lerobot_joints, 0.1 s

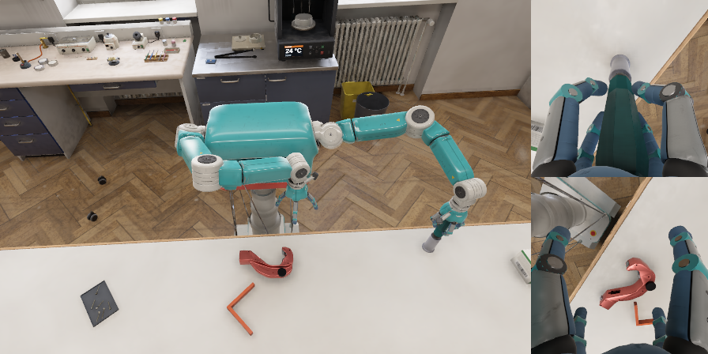R joints 116 7 -79 93 -73 77 -63, 266 131 986, 1 3 -100, 99 -17 1, 126, tips 0 -72 123, 73 0 123, 0 73 123, -73 0 123. L joints 51 106 -69 80 -69 73 -119, 344 679 925, 1 0 -100, -25 -97 0, 42, tips 0 28 123, 27 0 124, 0 -27 123, -28 0 123. Torso joints 408. Base. Camera 961 31 1930, -67 -1 -74, 2 100 -4
{"right_j1.pos": 115.6, "right_j2.pos": 7.2, "right_j3.pos": -78.9, "right_j4.pos": 93.0, "right_j5.pos": -72.6, "right_j6.pos": 77.1, "right_j7.pos": -62.7, "right_grip.pos": 100, "right_thumb_x.pos": 0.0, "right_thumb_y.pos": -72.5, "right_thumb_z.pos": 123.1, "right_index_x.pos": 72.8, "right_index_y.pos": 0.0, "right_index_z.pos": 123.2, "right_middle_x.pos": 0.0, "right_middle_y.pos": 73.0, "right_middle_z.pos": 122.8, "right_ring_x.pos": -72.8, "right_ring_y.pos": 0.0, "right_ring_z.pos": 123.1, "left_j1.pos": 50.9, "left_j2.pos": 106.1, "left_j3.pos": -69.0, "left_j4.pos": 80.1, "left_j5.pos": -69.5, "left_j6.pos": 73.3, "left_j7.pos": -118.6, "left_grip.pos": 33, "left_thumb_x.pos": 0.0, "left_thumb_y.pos": 27.8, "left_thumb_z.pos": 123.3, "left_index_x.pos": 27.4, "left_index_y.pos": 0.0, "left_index_z.pos": 123.7, "left_middle_x.pos": 0.0, "left_middle_y.pos": -27.3, "left_middle_z.pos": 123.5, "left_ring_x.pos": -27.6, "left_ring_y.pos": 0.0, "left_ring_z.pos": 123.4, "t1.pos": 408.5, "forward.pos": 0.0, "left.pos": 0.0, "turn_left.pos": 0.0}

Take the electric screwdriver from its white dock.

{"right_j1.pos": 115.6, "right_j2.pos": 7.2, "right_j3.pos": -78.9, "right_j4.pos": 93.0, "right_j5.pos": -72.6, "right_j6.pos": 77.1, "right_j7.pos": -62.7, "right_grip.pos": 100, "right_thumb_x.pos": 0.0, "right_thumb_y.pos": -72.5, "right_thumb_z.pos": 123.1, "right_index_x.pos": 72.7, "right_index_y.pos": 0.0, "right_index_z.pos": 123.3, "right_middle_x.pos": 0.0, "right_middle_y.pos": 72.7, "right_middle_z.pos": 122.9, "right_ring_x.pos": -72.7, "right_ring_y.pos": 0.0, "right_ring_z.pos": 123.1, "left_j1.pos": 50.9, "left_j2.pos": 106.1, "left_j3.pos": -69.0, "left_j4.pos": 80.1, "left_j5.pos": -69.5, "left_j6.pos": 73.3, "left_j7.pos": -118.6, "left_grip.pos": 25, "left_thumb_x.pos": 0.0, "left_thumb_y.pos": 22.8, "left_thumb_z.pos": 123.3, "left_index_x.pos": 21.4, "left_index_y.pos": 0.0, "left_index_z.pos": 123.7, "left_middle_x.pos": 0.0, "left_middle_y.pos": -21.3, "left_middle_z.pos": 123.5, "left_ring_x.pos": -21.6, "left_ring_y.pos": 0.0, "left_ring_z.pos": 123.4, "t1.pos": 408.5, "forward.pos": 0.0, "left.pos": 0.0, "turn_left.pos": 0.0}
